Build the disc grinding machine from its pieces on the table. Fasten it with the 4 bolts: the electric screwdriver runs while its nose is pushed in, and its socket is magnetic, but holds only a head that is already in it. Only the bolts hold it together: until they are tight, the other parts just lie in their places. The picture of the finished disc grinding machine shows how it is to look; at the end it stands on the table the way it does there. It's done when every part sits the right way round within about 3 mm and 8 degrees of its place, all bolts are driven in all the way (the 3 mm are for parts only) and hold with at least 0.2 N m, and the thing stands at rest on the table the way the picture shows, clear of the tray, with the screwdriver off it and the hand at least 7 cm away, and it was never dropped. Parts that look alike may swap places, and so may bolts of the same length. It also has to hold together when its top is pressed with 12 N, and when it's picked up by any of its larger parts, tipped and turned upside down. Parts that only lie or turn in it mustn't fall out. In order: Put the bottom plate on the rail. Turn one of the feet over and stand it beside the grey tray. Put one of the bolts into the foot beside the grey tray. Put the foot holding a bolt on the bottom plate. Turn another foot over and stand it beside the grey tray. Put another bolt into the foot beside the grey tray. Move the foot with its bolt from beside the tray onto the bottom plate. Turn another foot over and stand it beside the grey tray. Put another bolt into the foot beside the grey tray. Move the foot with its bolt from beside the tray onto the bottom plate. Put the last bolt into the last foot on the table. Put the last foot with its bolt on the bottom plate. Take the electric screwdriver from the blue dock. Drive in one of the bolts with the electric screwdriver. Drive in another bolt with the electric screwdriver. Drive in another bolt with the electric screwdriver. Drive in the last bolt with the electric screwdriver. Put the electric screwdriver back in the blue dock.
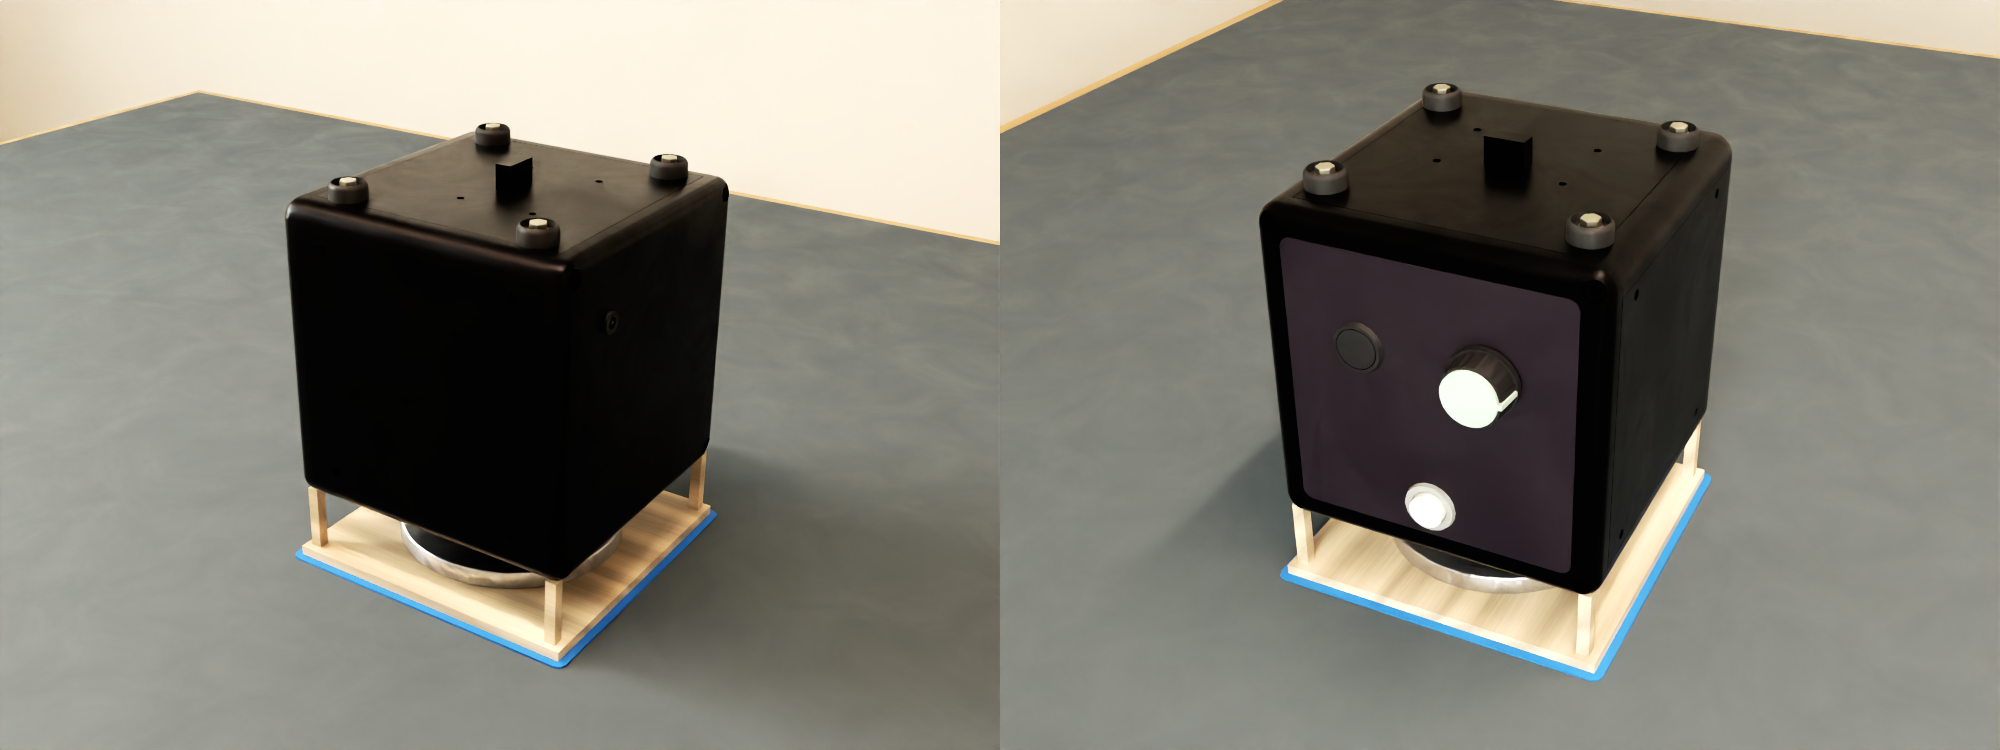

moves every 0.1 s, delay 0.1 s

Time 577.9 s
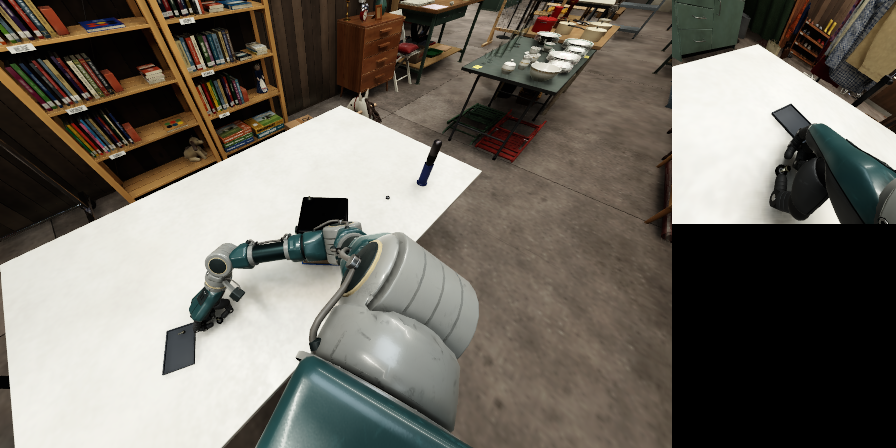C552 R414676298505599487426495433013t517527606i518566608m507544574r490540566l479539560e507615328 E436552

Re502514485
Re503519478
Re501520474
Re499518472
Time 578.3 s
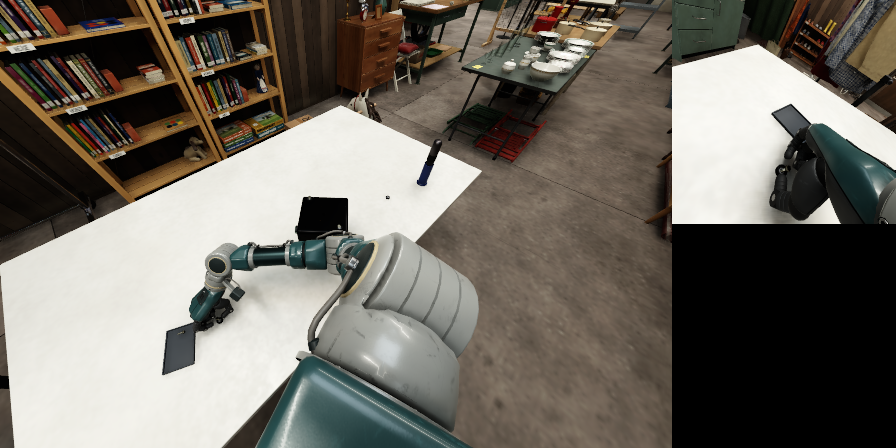C552 R414676298505599486426495433013t517527606i518566608m507544574r490540566l479539560e508619322 E436552

Re498517472
Re496516471
Re494515470
Re495510478
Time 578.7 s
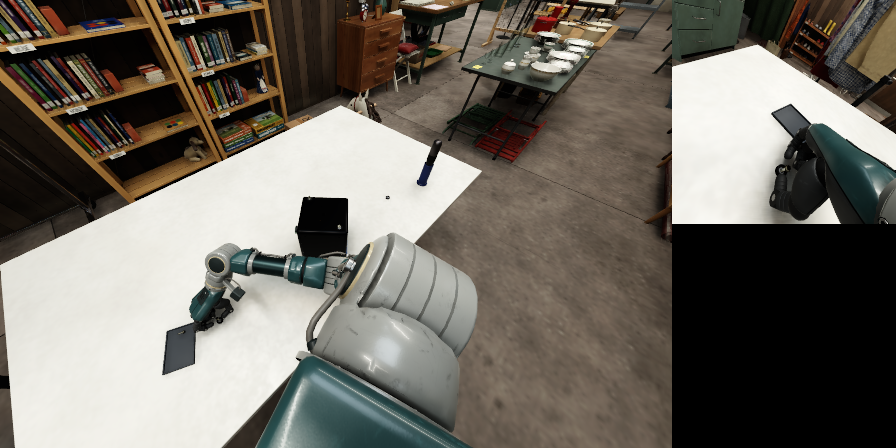C552 R414676298505599486426494433013t517527606i518566608m507544574r490540566l479539560e507627310 E436552

hold
hold
hold
hold
hold
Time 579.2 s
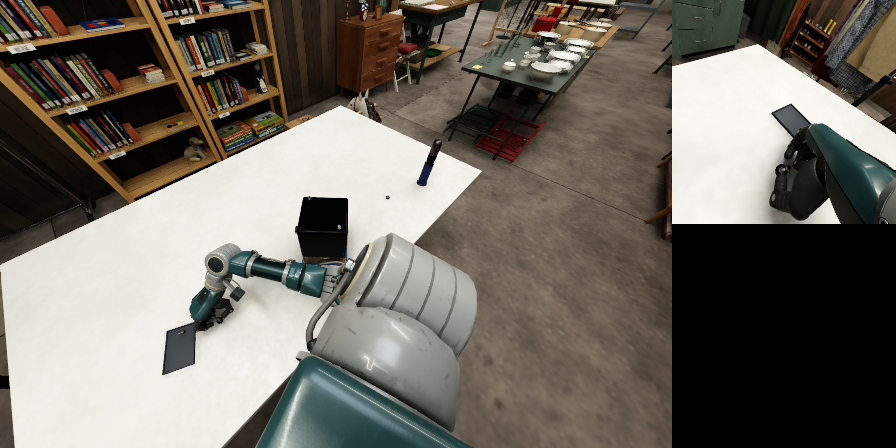C552 R414676298505599486426495433013t517527606i518566608m507544574r490540566l479539560e506630305 E436552

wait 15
R501501499
R501503499
R501505499
R500504499
R500502499
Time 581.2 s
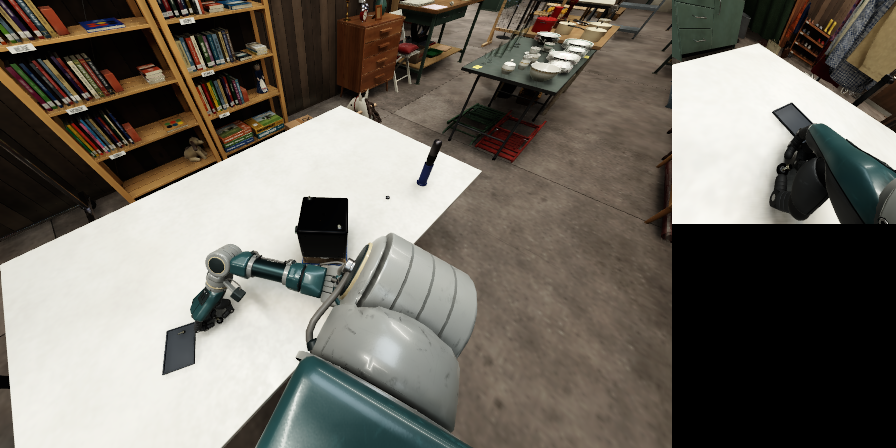C552 R414677299505599487426495433013t517527606i518566608m507544574r490540566l479539560e506630305 E436552

hold
R500500498t500502500i500498500
Rt500505500i500495500
hold
Ri500495500
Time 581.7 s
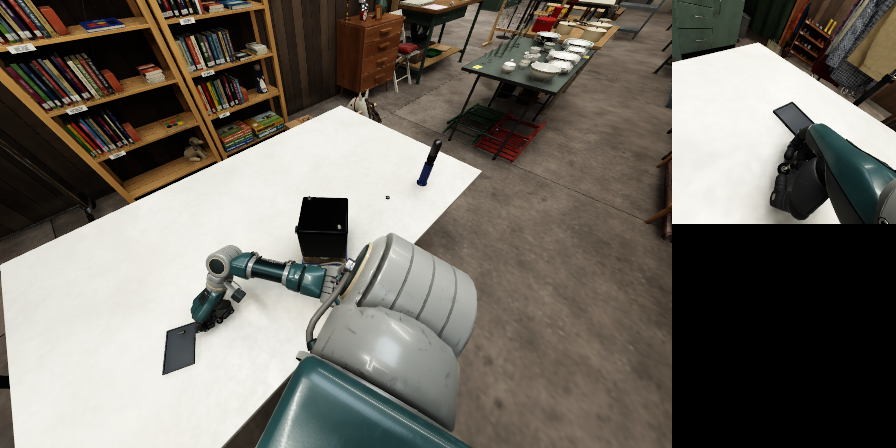C552 R414678298505599487426495433010t517529606i518564608m507544574r490540566l479539560e506630305 E436552

Rt500502500i500495500
Rt500502500
Rt500498499i500499499r500500499l500500499
Rm500500498r500500498l500500498
